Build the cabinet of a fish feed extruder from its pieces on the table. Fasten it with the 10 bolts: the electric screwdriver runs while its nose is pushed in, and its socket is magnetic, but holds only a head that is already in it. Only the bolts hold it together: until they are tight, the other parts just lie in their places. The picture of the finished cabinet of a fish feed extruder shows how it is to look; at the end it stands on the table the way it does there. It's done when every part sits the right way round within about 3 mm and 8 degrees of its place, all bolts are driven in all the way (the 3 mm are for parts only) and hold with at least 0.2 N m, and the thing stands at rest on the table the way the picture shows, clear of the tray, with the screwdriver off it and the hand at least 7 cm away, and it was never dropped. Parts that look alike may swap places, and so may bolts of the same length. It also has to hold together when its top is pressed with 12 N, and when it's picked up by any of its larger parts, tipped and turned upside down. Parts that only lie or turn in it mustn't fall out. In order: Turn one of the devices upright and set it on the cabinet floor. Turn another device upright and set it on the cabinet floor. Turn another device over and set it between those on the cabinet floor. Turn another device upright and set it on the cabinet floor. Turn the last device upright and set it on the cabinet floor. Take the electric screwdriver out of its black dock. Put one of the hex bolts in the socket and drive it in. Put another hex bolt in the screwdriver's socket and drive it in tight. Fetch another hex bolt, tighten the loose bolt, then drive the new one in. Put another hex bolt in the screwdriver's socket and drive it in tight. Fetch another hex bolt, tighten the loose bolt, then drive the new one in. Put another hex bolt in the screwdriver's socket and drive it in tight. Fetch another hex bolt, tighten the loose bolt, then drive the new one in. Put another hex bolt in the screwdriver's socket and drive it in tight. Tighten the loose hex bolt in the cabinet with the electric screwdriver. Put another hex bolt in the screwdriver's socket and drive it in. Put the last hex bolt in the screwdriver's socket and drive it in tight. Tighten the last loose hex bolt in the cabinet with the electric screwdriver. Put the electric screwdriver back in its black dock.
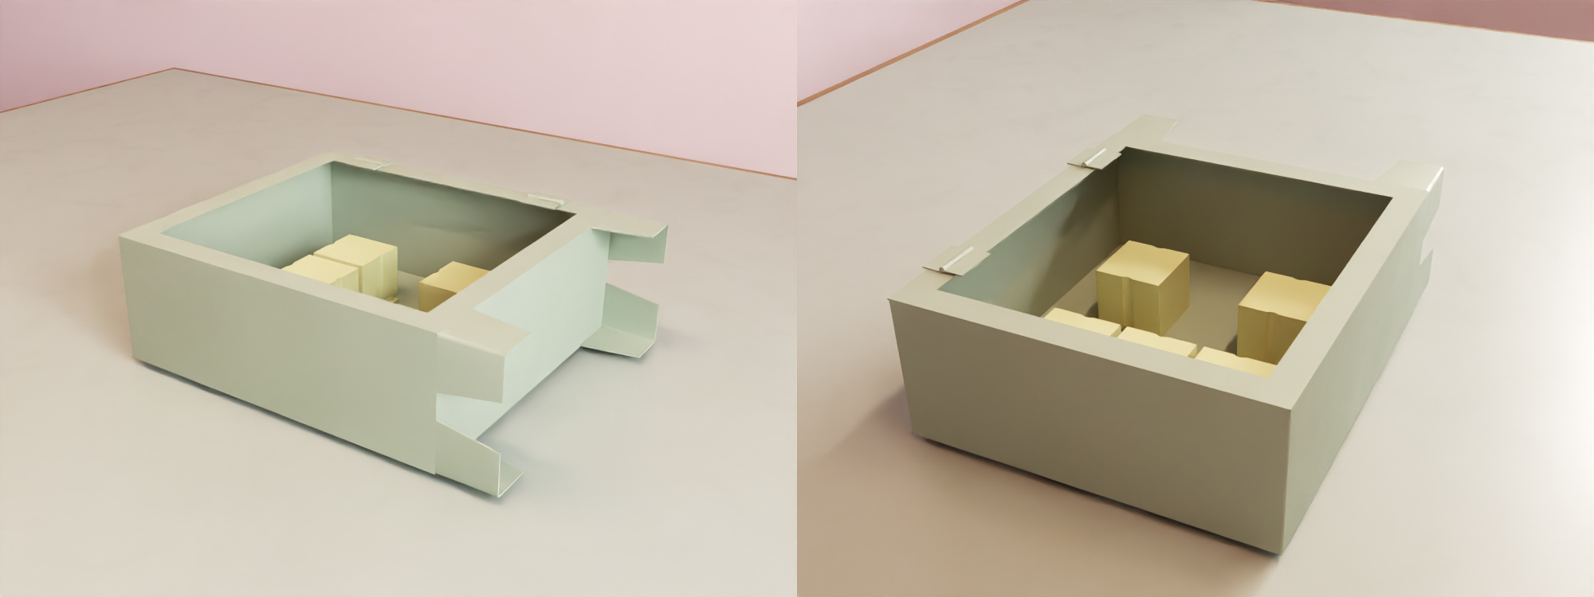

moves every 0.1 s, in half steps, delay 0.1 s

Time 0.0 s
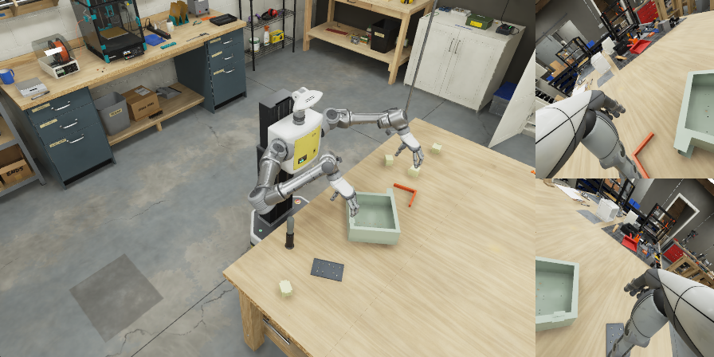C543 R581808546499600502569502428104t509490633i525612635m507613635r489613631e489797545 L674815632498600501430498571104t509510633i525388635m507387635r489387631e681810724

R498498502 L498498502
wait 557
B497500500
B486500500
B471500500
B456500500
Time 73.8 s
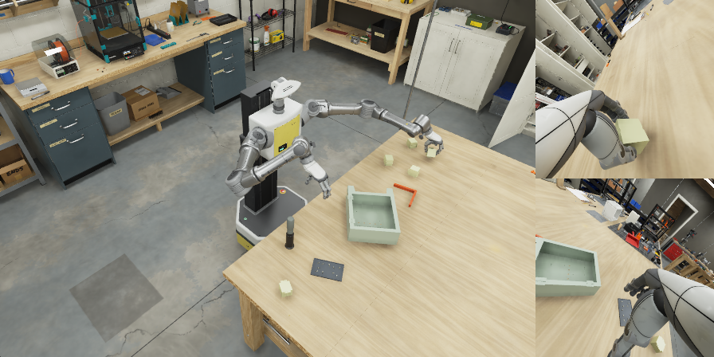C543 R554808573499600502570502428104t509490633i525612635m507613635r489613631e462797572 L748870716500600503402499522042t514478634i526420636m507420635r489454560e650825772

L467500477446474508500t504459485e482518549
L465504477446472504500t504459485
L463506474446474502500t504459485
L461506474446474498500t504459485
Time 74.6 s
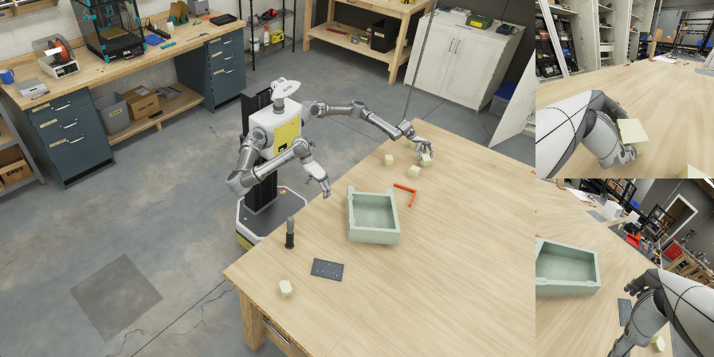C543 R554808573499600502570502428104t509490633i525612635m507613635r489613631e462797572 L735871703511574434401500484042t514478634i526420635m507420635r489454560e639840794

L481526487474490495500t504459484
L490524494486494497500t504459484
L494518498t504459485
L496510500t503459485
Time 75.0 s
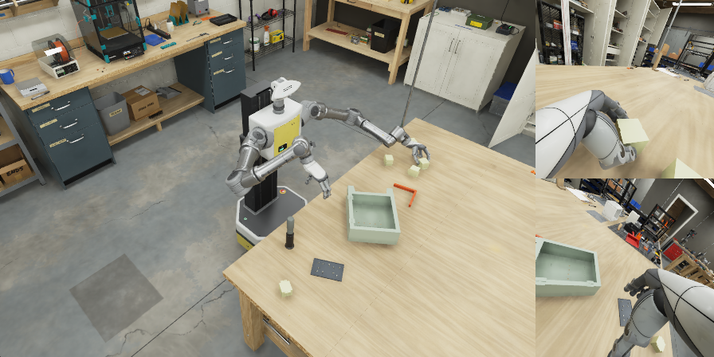C543 R554808573499600502570502428104t509490633i525612635m507613635r489613631e462797572 L733875701518562424403500477042t514478634i526420635m507420635r489454560e633854794

L498506500t503459485
Lt503459485
Lt503459485
Lt503459485
Lt503459485
Lt503459485
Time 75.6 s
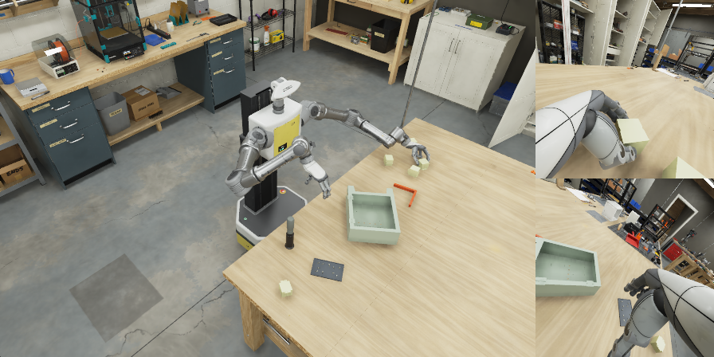C543 R554808573499600502570502428104t509490633i525612635m507613635r489613631e462797572 L733876701518562424403500477042t514478634i526420636m507420635r489454560e633855794

Lt503459485
Lt503459485
Lt503459485
Lt503459485
Lt503459485
Lt503459485
Lt503459485
Lt503459485
Lt503459485
Lt503459485
Lt503459485
Lt503459485
Lt503459485
Lt503459485
Lt503459485
Lt503459485
Lt503459485
Lt503459485
Lt503459485
Lt503459485
Lt503459485
Lt503459485
Lt503459485
Lt503459485
Lt503459485
Lt502459485
Lt502459485
Lt502459485
Lt502459485
Lt502459485
Lt502459485
Lt502459485
Lt502459485
Lt502459485
Lt502459485
Lt502459485
Lt502459485
Lt502459485
Lt502459485
Lt502459485
Lt502459485
Lt502459485
Lt502459485
Lt502459485
Lt502459485
Lt502459485
Lt502459485
Lt502459485
Lt502459485
Lt502459485
Lt502459485
Lt502459485
Lt502459485
Lt502459485
Lt502459485
Lt502459485
Lt502459485
Lt502459485
Lt501459485
Lt501459485
Lt501459485
Lt501459485
Lt501459485
Lt501459485
Lt501459485
Lt501459485
Lt501459485
Lt501459485
Lt501459485
Lt501459485
Lt501459485
Lt501459485
Lt501459485
Lt501459485
Lt501459485
Lt501459485
Lt501459485
Lt501459485
Lt501459485
Lt501459485
Lt501459485
Lt501459485
Lt501459485
Lt501459485
Lt501459485
Lt501459485
Lt501459485
Lt501459485
Lt501459485
Lt501459485
Lt501459485
Lt500459485
Lt500459485i498521495
Lt500459485
Lt500459485
Lt500459485
Lt500459485
Lt500459485
Lt500459485
Lt500459485
Lt500459485
Lt500459485
Lt500459485
Lt500459485
Lt500459485
Lt500459485
Lt500459485
Lt500459485
Lt500459485
Lt500459485
Lt500459485
Lt500459485
Lt500459485
Lt500459485
Lt500459485
Lt500459485
Lt500459485
Lt500459485
Lt500459485
Lt500459485
Lt500459485
Lt500459485
Lt500459485
Lt500459485
Lt500459485
Lt500459485
Lt500459485
Lt500459485
Lt500459485
Lt500459485
Lt500459485
Lt500459485
Lt500459485
Lt500459485
Lt500459485
Lt500459485
Lt500459485
Lt500459485
Lt500459485
Lt500459485
Lt500459485
Lt500459485
Lt500459485
Lt500459485
Lt500459485
Lt500459485
Lt500459485
Lt499459485
Lt499459485
Lt499459485
Lt499459485
Lt499459485
Lt499459485
Lt499459485
Lt499459485
Lt499459485
Lt499459485
Lt499459485
Lt499459485
Lt499459485
Lt499459485
Lt499459485i498521495
Lt499459485
Lt499459485
Lt499459485
Lt499459485
Lt499459485
Lt499459485
Lt499461486i498520495m499521492
Lt498463487i498519495m499520493
Lt498474493i499513498m499514496
Lt499492499i500504500m500504499
Lt500501500i500499500m500499500
hold
Li500499500m500499500
Lt500500499i500499500
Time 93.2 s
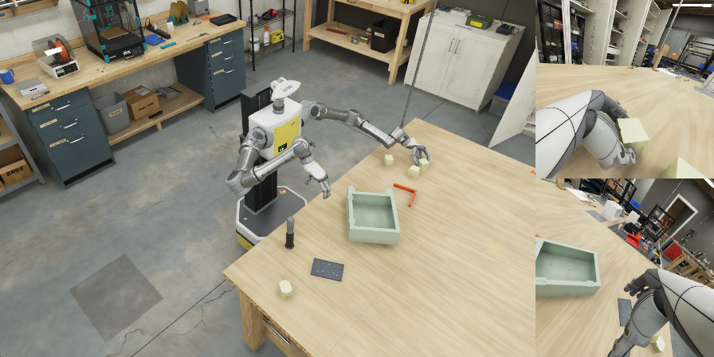C543 R554808573499600502570502428104t509490633i525612635m507613635r489613631e462797572 L733876701518562424403500477046t514480634i527418636m507418635r489454560e633855794

Lt499504500i500496500m500496500r500500501
Lt499508500i499492500m500492500r500502505
Lt499506501i499495500m499494500r500501506
Lt500502501i499499500m499498500r500501506
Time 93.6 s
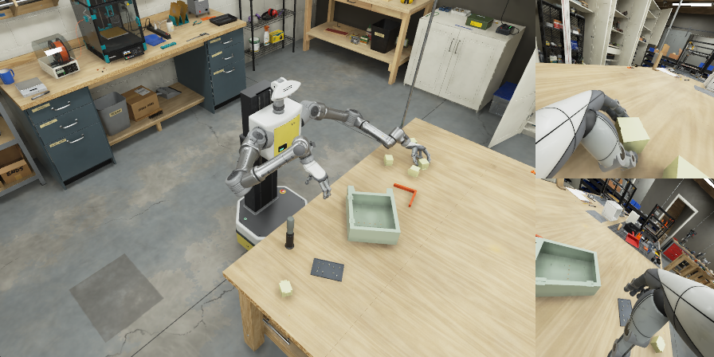C543 R554808573499600502569502428104t509490633i525612635m507613635r489613631e462797572 L733877701518562424403500477058t513486634i526412636m507412636r489455563e633856794

Lt500501500i500499500m500499500r500501506
L498496502t500502500
L496492504r500501503
L496484508t500502500i500498500m500498500
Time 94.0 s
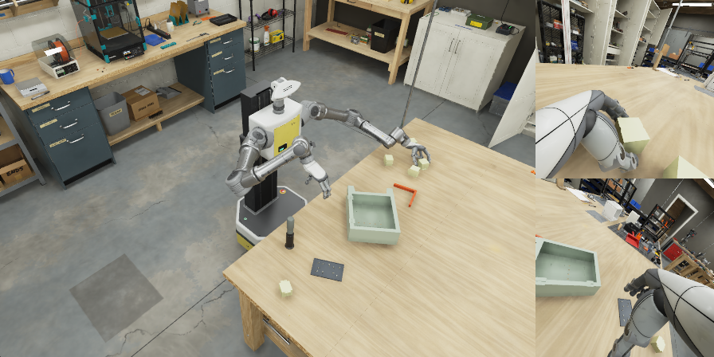C543 R554808573499600502570502428104t509490633i525612635m507613635r489613631e462797572 L733877701518562424403500477062t512488634i526410636m507410636r489456570e633856794

L494474512
L493458514
L495446516502504498500
L497442516508510498500
